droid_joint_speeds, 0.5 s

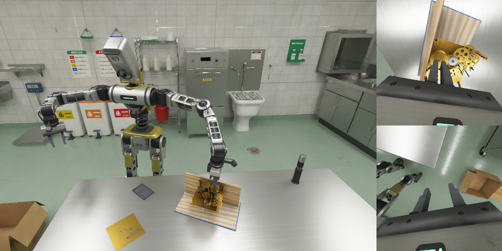R joints 81 62 -76 105 87 -97 -8, 430 -298 1047, 0 0 -100, 77 -63 0, 45. L joints 88 74 -116 56 107 -67 66, 393 614 916, 1 -1 -100, 100 -4 1, 7. Torso joints 490. Base. Camera 1201 680 1650, -87 -23 -44, -25 97 0

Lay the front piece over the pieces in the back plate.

[0.00, 0.00, 0.00, 0.00, 0.00, 0.00, 0.00, 0.59, 0.23, 0.12, 0.10, 0.14, -0.20, -0.26, 0.08, 0.59, 0.000, 0.000, 0.000, 0.000]
